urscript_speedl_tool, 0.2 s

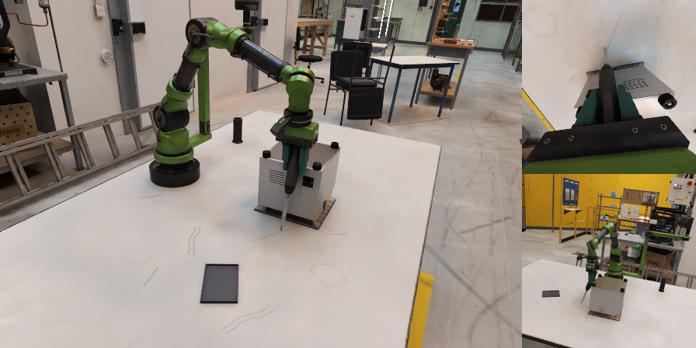R 106 381 820, 4 100 8, -90 0 44, 33. Camera 563, 2 45 90, 100 -5 0

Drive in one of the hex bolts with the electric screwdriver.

speedl(in_tool([-0.001, 0.001, -0.004, 0.00, 0.00, 0.00]), a=5)
rq_move(254)
